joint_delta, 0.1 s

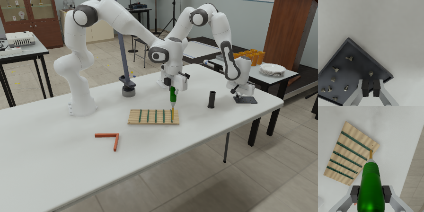R joints 24 16 19 116 -7 50 -43, 495 39 222, 0 0 -100, 100 0 0, 36. L joints -11 31 -17 131 25 21 51, 499 627 25, 0 0 -100, -98 -18 0, 7. Camera 1429 -676 786, -73 48 -49, 55 83 0

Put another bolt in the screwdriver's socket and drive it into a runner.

R499501499502500497500464 L495508505496499499488502
